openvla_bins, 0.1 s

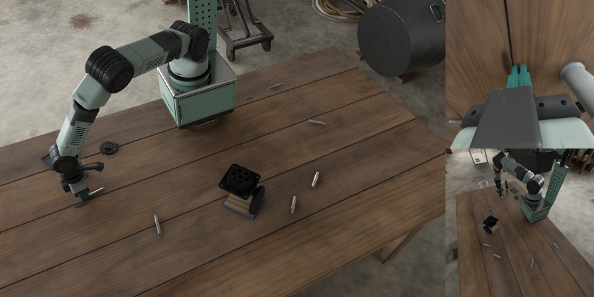R -490 168 1276, 0 63 78, -56 -65 52, 5. Camera 1113, 2 -64 -77

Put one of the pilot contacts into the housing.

128 126 125 128 128 128 0
